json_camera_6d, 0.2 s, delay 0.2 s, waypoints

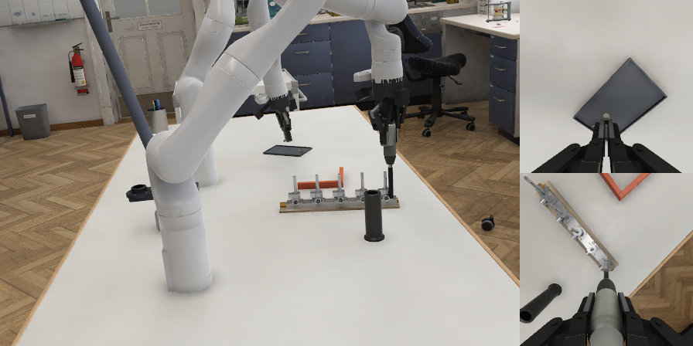R 326 -96 1557, 10 95 31, 74 -28 62, 32. L 96 -134 2143, 25 91 33, -20 -29 94, 3. Camera 623, -10 -94 -31
{"right": {"position": [0.326, -0.096, 1.557], "rotation": [-0.671, -0.166, 0.723, 0.735, -0.277, 0.618], "gripper": 0.032}, "left": {"position": [0.096, -0.134, 2.143], "rotation": [-0.948, 0.301, -0.107, -0.197, -0.290, 0.936], "gripper": 0.003}}

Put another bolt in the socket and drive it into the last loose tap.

{"right": {"position": [0.325, -0.107, 1.552], "rotation": [-0.672, -0.176, 0.719, 0.733, -0.289, 0.615], "gripper": 0.022}, "left": {"position": [0.095, -0.133, 2.144], "rotation": [-0.949, 0.300, -0.099, -0.189, -0.290, 0.938], "gripper": 0.000}}
